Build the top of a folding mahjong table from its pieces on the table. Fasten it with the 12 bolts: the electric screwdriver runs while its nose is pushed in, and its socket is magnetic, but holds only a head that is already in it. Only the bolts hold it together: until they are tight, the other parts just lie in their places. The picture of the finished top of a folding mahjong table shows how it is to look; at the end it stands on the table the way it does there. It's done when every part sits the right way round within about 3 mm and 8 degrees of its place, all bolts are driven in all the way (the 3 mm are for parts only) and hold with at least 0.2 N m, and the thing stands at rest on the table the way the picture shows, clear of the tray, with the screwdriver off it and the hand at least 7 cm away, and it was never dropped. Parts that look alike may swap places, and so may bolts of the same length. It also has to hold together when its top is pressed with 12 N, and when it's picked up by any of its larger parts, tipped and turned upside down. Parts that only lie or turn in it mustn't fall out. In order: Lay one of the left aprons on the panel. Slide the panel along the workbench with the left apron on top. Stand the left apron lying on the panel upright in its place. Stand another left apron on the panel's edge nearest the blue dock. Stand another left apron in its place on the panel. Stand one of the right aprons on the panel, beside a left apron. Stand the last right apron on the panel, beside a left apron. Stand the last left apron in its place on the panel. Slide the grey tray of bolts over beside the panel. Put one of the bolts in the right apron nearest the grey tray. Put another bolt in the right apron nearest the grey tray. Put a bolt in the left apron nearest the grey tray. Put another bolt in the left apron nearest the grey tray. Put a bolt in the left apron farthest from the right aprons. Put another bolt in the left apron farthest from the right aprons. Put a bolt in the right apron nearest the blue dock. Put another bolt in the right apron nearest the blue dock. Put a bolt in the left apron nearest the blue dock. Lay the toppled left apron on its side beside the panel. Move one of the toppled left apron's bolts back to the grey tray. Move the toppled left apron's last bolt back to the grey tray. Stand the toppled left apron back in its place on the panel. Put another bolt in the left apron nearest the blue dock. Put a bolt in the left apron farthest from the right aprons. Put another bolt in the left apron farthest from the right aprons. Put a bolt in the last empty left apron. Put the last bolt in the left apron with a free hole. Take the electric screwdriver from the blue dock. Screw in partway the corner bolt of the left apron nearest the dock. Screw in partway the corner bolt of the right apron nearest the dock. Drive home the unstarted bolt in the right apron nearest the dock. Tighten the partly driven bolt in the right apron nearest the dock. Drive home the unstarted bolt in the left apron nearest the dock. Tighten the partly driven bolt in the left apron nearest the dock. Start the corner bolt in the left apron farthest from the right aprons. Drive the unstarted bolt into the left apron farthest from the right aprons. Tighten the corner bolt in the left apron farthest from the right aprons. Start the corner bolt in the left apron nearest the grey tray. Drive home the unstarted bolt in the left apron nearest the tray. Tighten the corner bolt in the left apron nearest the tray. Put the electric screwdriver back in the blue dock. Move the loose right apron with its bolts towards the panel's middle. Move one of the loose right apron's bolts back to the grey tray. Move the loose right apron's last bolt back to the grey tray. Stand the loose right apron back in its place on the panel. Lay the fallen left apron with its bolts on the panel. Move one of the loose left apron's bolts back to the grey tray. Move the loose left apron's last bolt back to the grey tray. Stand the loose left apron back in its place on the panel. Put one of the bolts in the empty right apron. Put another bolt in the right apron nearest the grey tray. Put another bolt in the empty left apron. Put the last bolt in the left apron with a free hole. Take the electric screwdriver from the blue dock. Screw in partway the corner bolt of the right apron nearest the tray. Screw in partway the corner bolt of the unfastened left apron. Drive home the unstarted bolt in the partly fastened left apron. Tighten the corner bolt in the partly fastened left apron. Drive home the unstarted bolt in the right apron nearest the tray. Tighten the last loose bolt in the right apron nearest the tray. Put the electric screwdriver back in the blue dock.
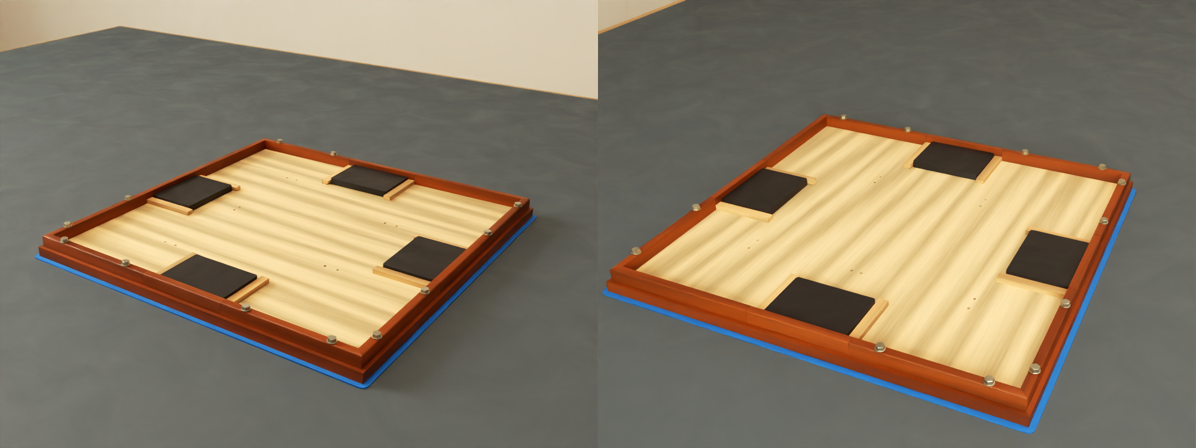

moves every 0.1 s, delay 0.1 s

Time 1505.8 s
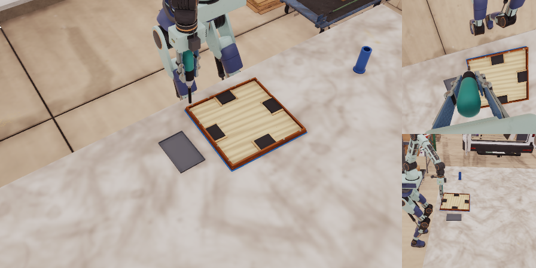C551 R490726495500600501583500556035e501606566

R534491514
R542489516
R547490518
R549490518
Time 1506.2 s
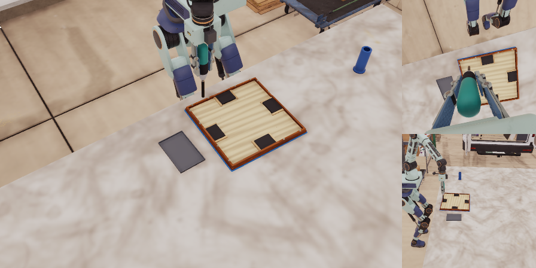C551 R503723500499600501583500556035e504603572

R548490518
R549490518
R549491518
R549492518
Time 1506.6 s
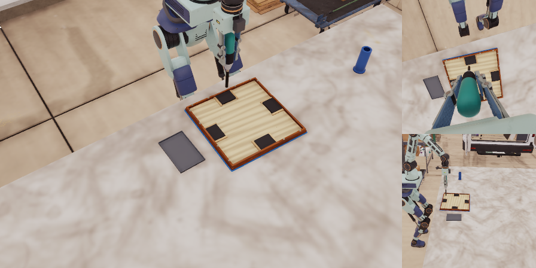C551 R527719509499600501583500556035e509600580

R548493518
R549492517
R550492517
R550493518
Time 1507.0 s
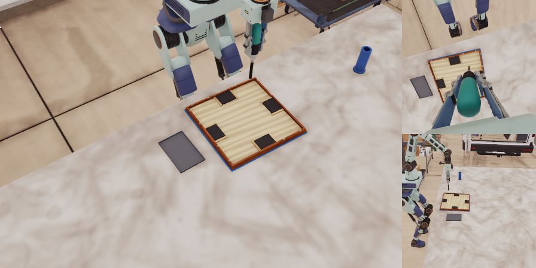C551 R545716516499600501583500556035e512600582

R549494518
R549493518
R549493517
R549493517
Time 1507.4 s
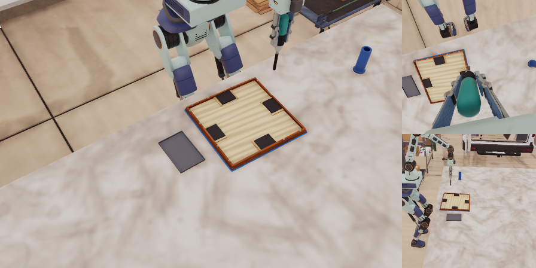C551 R570713525499600501583500556035e520602582

R549494517
R549494516
R548494516
R549494516
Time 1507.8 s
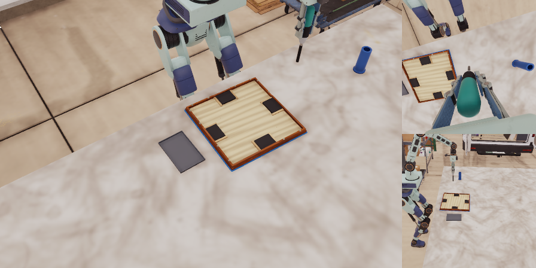C551 R591711532499600501583500556035e529605579

R549495516e523512490
R550495515
R550495515
R550495515
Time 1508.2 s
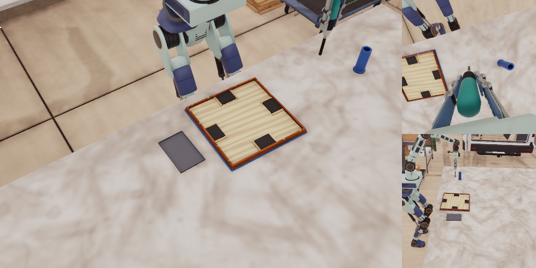C551 R610709538499600501583500556035e537610576

R551495515
R551497515
R551498516
R550500515
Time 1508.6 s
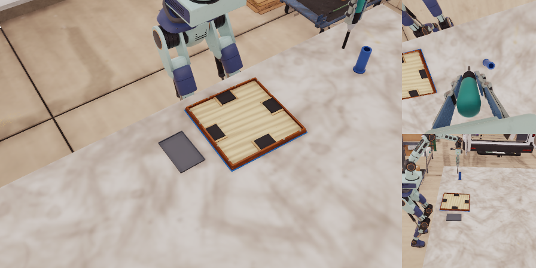C551 R635708546499600501583500556035e556623574

R546502513
R537506511
R526511508
R514517503
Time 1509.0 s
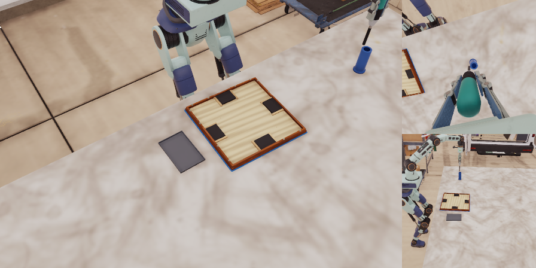C551 R651709551498600501583501556035e568634575

R506523501
R501527500
R499529500
R499533499
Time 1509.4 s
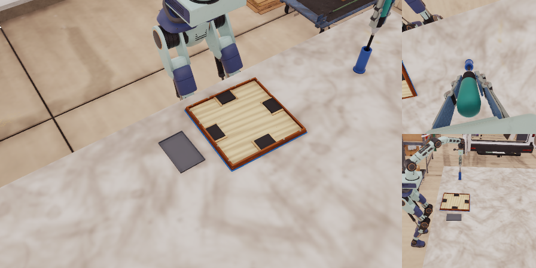C551 R655719552499600501583500556035e571639575

R499534499
R500530499
R500523500
R500516500
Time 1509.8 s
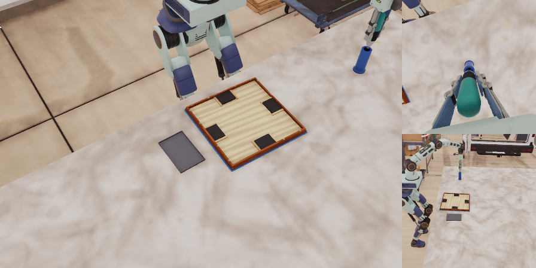C551 R655735552499600501583500556035e573643574

R499510500
R499505500
R500502499
R500500499
